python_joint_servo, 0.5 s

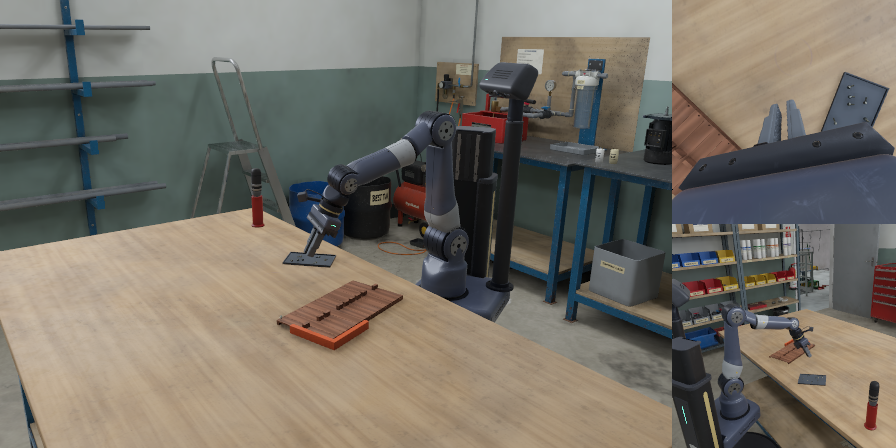R joints 30 15 90 -13 53 11, 446 -272 83, 24 -34 -91, -60 -79 14, 11. Torso joints 247. Base. Camera 1806 550 660, -84 -46 -30, -48 88 0
arm.servo_j([0.530, 0.268, 1.564, -0.224, 0.920, 0.196])
arm.gripper.move(0.011)
torso.move(0.247)
base.move(0.000, 0.000, 0.000)

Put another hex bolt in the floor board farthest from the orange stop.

arm.servo_j([0.685, 0.063, 1.848, -0.428, 0.742, 0.648])
